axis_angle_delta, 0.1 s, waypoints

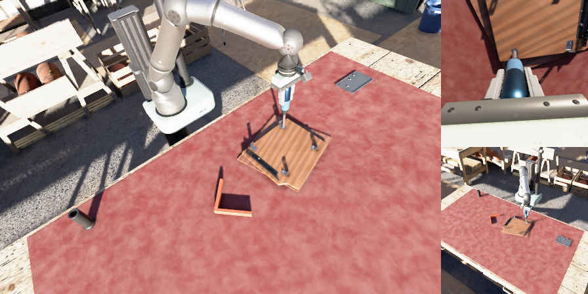R 513 303 176, 1 0 -100, -1 -100 0, 32. Base. Camera 1001 -239 808, -57 27 -77, 58 80 -15

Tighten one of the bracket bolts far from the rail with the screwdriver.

position: 0.0 0.0 0.2; rotation: -0.07 -0.93 -0.36 0.2; gripper: 0.1
base: 0.0 0.0 0.0
